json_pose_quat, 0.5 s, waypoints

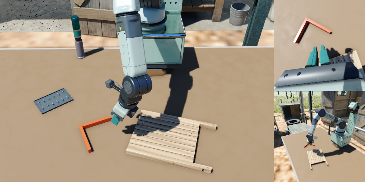R 457 -164 93, -18 -35 -92, -89 46 0, 12. Camera 1209 -91 915, -74 0 -67, 1 100 0
{"arm": {"position": [0.457, -0.164, 0.093], "rotation": [0.172, 0.507, -0.838, 0.103], "gripper": 0.012}}

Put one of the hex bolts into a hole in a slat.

{"arm": {"position": [0.349, -0.329, 0.083], "rotation": [0.389, 0.375, -0.822, 0.177]}}
